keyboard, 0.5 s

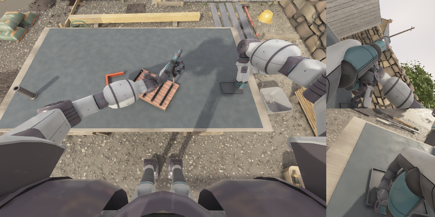R 533 715 473, 18 98 -1, -20 2 -98, 0, tips 24 49 133, 28 65 135, 9 56 78. L 138 506 443, 89 -32 -31, -30 7 -95, 0, tips 84 -118 98, 31 -44 81, 7 -42 72. Base. Head 0 68. Camera 724, 0 93 38, 100 0 0

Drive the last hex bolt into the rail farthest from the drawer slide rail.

R> r4 L> d1 r2 w2
